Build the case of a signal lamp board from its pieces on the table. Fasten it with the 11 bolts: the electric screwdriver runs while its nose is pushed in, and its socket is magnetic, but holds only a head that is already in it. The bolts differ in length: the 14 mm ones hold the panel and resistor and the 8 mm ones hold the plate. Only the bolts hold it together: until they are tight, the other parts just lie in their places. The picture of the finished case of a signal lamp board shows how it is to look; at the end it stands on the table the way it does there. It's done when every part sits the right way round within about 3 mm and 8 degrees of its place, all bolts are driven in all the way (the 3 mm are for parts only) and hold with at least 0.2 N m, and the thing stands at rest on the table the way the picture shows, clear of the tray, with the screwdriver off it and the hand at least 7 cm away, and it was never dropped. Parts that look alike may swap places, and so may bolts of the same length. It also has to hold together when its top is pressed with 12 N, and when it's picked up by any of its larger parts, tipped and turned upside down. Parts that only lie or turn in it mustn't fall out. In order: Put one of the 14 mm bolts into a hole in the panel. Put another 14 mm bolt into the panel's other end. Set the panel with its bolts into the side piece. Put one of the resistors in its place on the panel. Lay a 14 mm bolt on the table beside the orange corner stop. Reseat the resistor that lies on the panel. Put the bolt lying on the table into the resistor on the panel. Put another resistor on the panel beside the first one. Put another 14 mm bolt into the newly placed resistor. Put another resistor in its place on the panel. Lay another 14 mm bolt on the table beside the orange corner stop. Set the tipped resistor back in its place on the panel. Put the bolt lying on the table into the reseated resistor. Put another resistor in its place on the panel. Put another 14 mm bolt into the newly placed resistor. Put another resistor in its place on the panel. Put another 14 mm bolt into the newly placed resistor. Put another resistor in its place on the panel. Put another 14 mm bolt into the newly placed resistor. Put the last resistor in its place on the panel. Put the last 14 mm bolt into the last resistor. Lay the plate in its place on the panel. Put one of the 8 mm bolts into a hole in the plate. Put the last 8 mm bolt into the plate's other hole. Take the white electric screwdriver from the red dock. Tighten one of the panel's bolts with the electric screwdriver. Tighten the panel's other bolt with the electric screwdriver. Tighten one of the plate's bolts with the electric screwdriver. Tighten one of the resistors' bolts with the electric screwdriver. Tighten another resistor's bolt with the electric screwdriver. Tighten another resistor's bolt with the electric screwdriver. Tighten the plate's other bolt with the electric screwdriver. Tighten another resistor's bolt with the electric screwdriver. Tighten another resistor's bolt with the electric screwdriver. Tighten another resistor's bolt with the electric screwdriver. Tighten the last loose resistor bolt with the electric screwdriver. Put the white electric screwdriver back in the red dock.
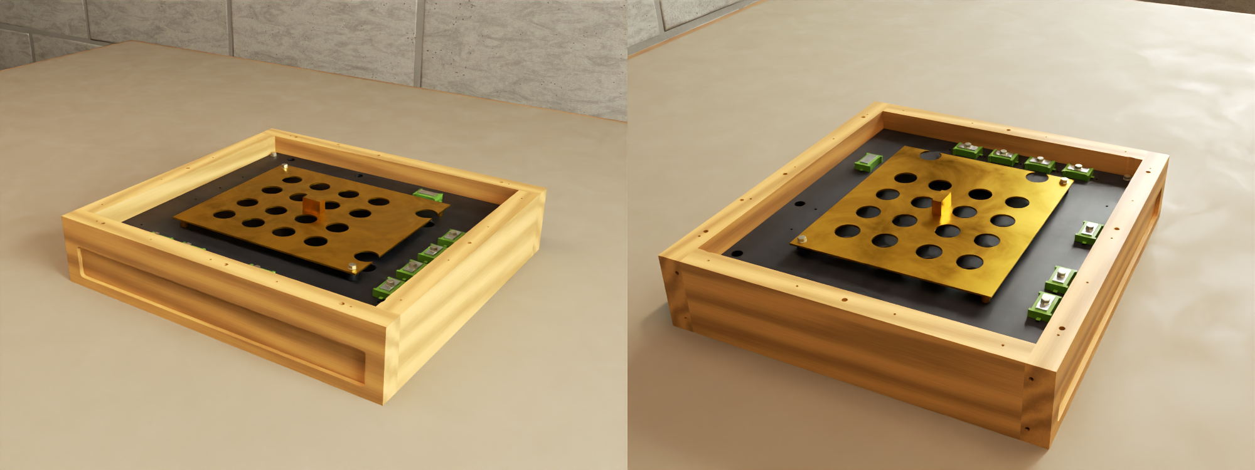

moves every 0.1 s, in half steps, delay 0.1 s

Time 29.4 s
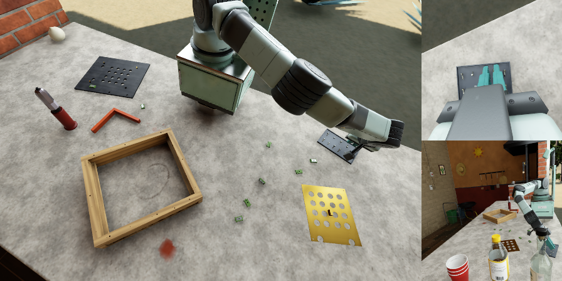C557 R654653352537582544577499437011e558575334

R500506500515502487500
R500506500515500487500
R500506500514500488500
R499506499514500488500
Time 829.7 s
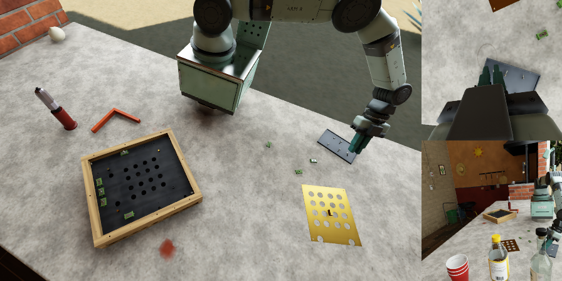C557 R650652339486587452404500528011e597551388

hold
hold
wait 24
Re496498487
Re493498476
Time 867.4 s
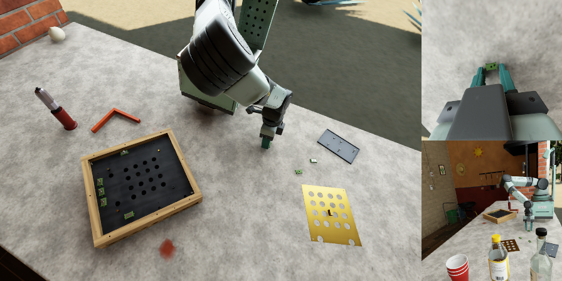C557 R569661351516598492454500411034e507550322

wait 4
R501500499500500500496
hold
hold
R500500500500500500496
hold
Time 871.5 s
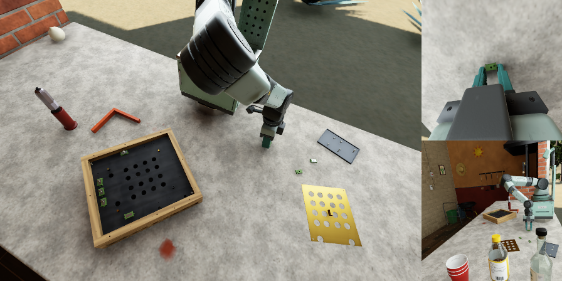C557 R569659351516598492454500411028e507548322

R470440474497506514500
R444444457496510524500
R423454448498514531500
R406462451499516535500
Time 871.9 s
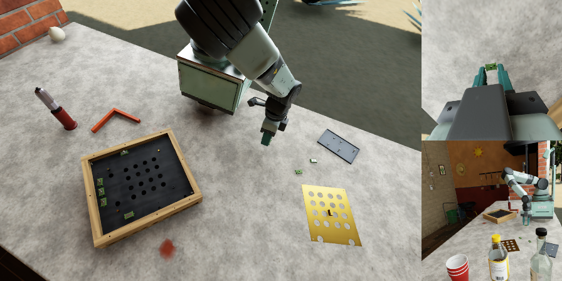C557 R562648345505599489450493414028e506532328

R397470459502518538500e483458523
R391476469504518540500
R386480479508518538500
R384484488513518538500e473492508
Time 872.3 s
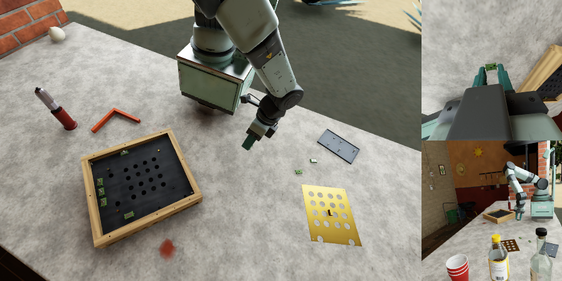C557 R540641336477597491443479420028e502521333

R383486498518518536500
R384488508520520536500
R387488513523520536500e469514498
R390488519529522533500
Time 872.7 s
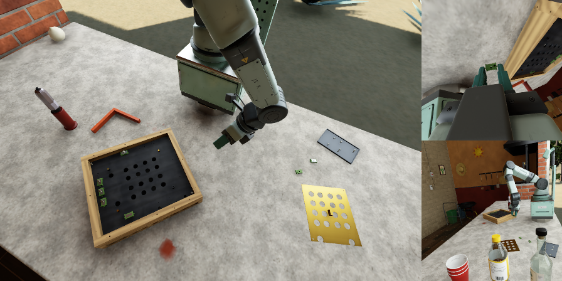C557 R514637335451587508439473426028e496519335

R387490522532524531500
R389490520536524529500
R394492517539524523500e452544490
R394496512541526520500
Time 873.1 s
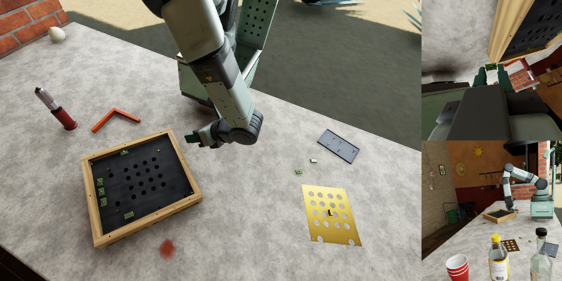C557 R490635339437569537432475431028e488525334

R395498507540526516500
R397500500538526512500
R399504495536524509500e450566497
R401506490534522508500
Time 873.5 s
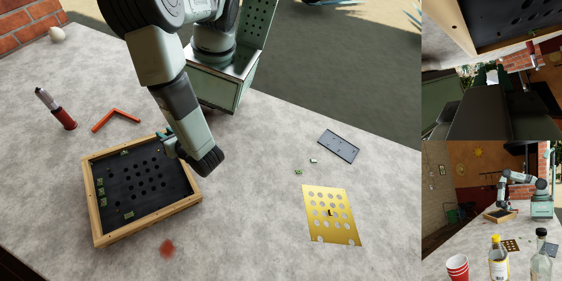C557 R467634341441545567421487440028e476537332

R402510489531522505500
R416512486526518502500e489566492
R435514487520512500500e508554486
R456514491511506500500
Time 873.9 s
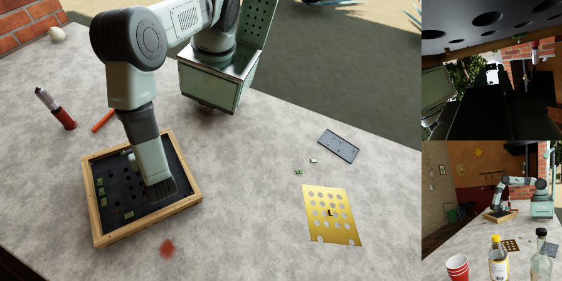C557 R446636339453525585412497452028e469552332

R473512493506502500500e507526493
R487508496503500500500
R494504497
R499502499
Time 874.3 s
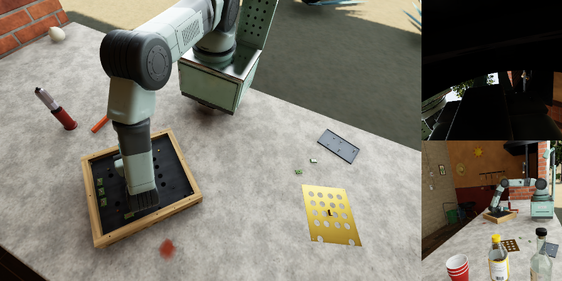C557 R439639337456519588410500456028e470559330

hold
hold
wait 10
R500502500
R500506500
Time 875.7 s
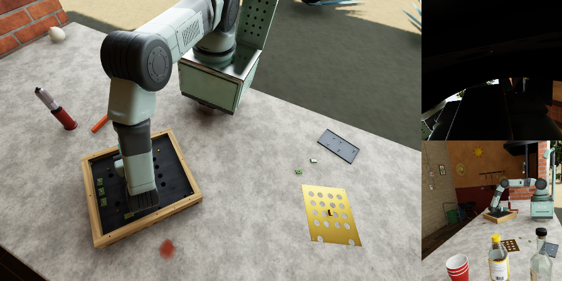C557 R439639337456519588411500455028e470559330

R500508500
R500508500
R500508500500502500500
R500506500
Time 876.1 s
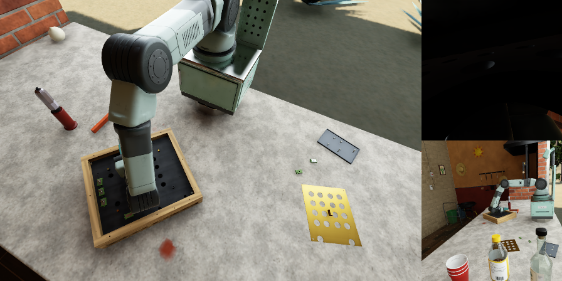C557 R439640337456519588411500455028e470560330

R500504500
R500504500
hold
R499502499
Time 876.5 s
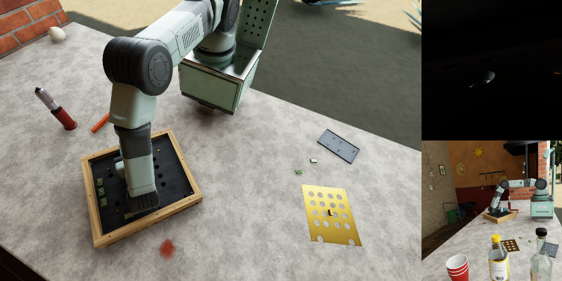C557 R439642337457519588410500456028e470562330

R499502499
R500504500
hold
R500500500
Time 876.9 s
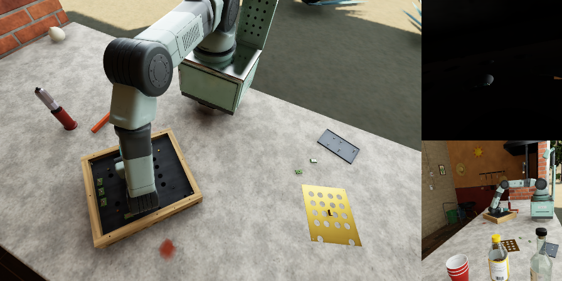C557 R439642337457519588410500456028e470562330

hold
hold
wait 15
R500500500500500500514
R500500500500500500508
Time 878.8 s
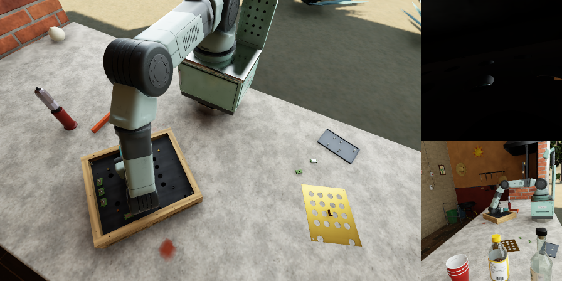C557 R439642337457519588410500456028e470562330

hold
hold
R501496499
R504486496
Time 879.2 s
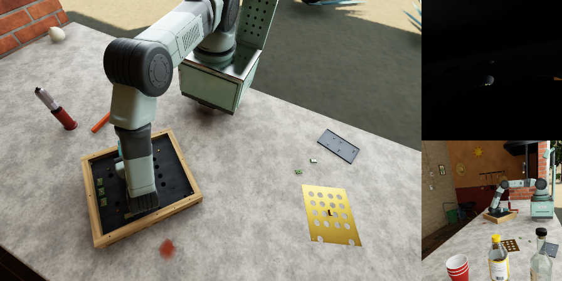C557 R439642337457519588410500456036e470562330

R504472493497500500500
R504462493487504504500
R506462494472508509500
R503474500458516512500
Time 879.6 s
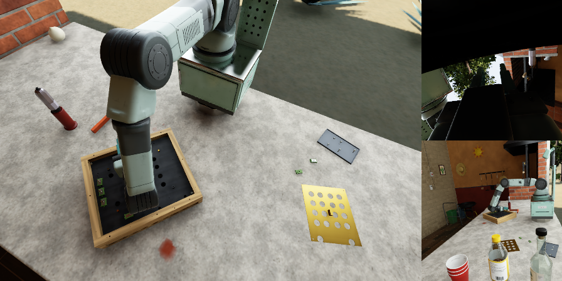C557 R440637336457522588410497457036e471556330

R497486503448522514503
R497496506447526515500
R499500504447530515500
R499500504445534514496e471426550
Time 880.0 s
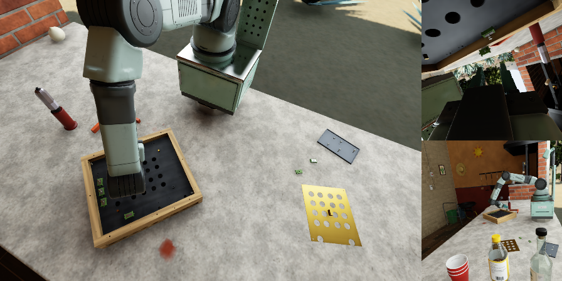C557 R440633336466549580406475476039e467538336

R499500501448536511500
R499502501451538508496
R499502501451542505500
R501502501452544504500
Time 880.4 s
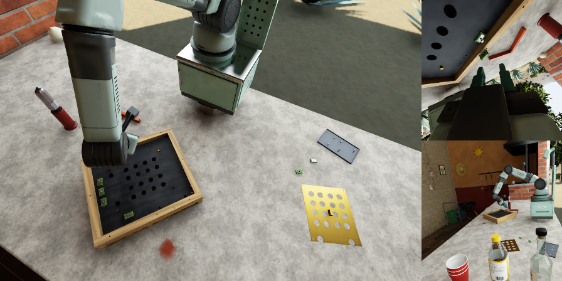C557 R439633337480575563408464514034e462523347

R501504501455544501500
R500504500458546498500
R500502500459548496503
R500502500460550492500
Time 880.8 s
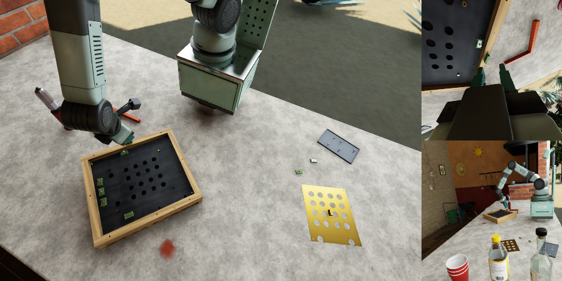C557 R440634337496593537421475555034e457513360

R500500500462550488500
R500500500464550485496e455492579
R500502500467550482500
R500502500468550478500
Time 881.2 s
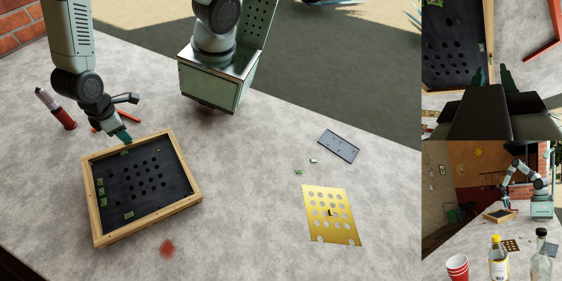C557 R440634337512599507447500585037e449508375

R500500500468548475500
R500500500470550471500
R500500500471548469500
R500500500473548465500
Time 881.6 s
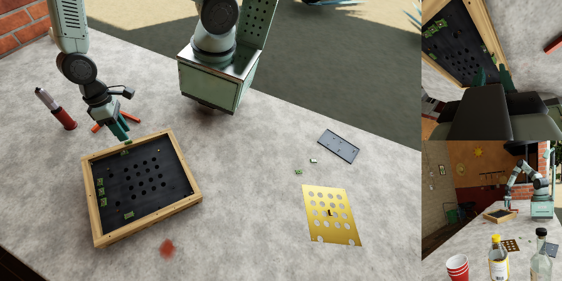C557 R439634337527593477485528595033e438512395

R500498500475544462503
R499500501475542459500
R499500501475540457500
R499500501475538454496
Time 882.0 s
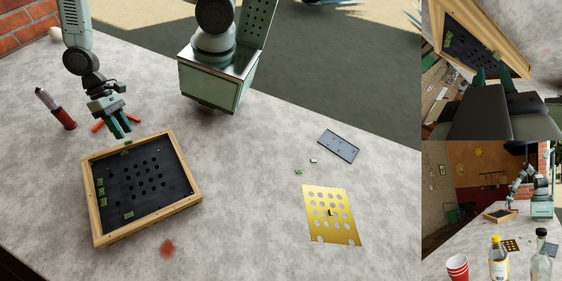C557 R439634337538577449527544586036e427526419

R497500503477534452500e485610602
R499502504479530449500
R497504506479528447500
R499504504478526445500
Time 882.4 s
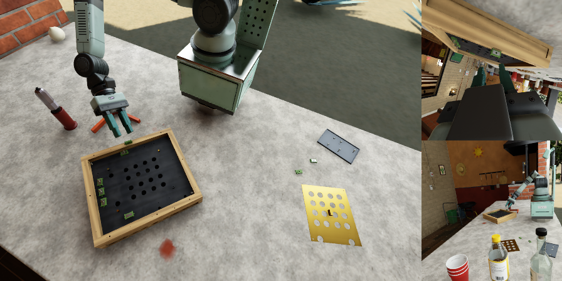C557 R439634338545551426564539566032e424549440

R497508506479522444500
R496514507481518442500
R496520507482514447503
R497524506485508461500
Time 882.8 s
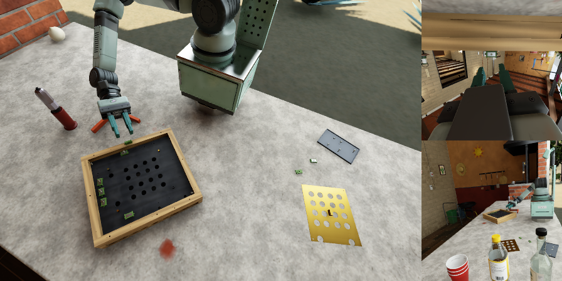C557 R438636339546519413586516549032e426572451

R497522503491504478500
R500516500496502490500e509532503
R501508501499502496496
R500504500
